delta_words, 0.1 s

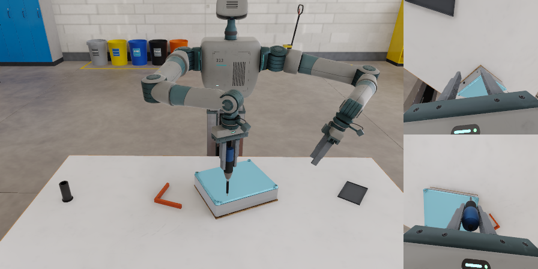R 98 634 978, -1 100 1, -92 0 -40, 37. L 487 701 1123, -42 91 0, -26 -12 -96, 60. Base. Camera 896, 0 46 89, 100 1 0

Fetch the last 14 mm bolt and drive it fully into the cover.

R left 29 away 1 cw 1 close 37 L right 41 up 28 away 38 tipnear 1 cw 4 tipright 11 B500500500
